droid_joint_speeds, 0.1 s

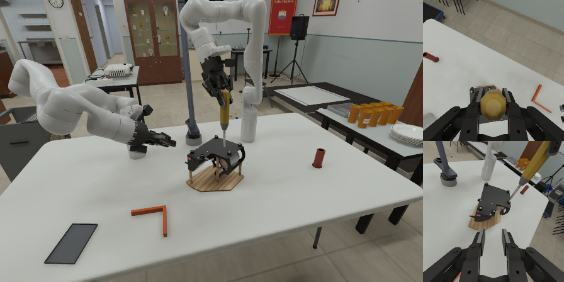R joints -36 61 -74 73 3 85 116, 497 -172 1054, -39 71 -59, 70 64 32, 30. L joints 39 18 -25 76 38 89 87, 436 52 1168, 44 25 -86, 50 -87 0, 32. Camera 1146 -180 1410, -85 22 -49, 25 97 -1

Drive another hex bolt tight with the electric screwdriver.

[0.00, 0.00, 0.00, 0.00, 0.00, 0.00, 0.00, 0.65, -0.13, -0.12, 0.02, 0.21, -0.05, -0.15, 0.06, 0.74]
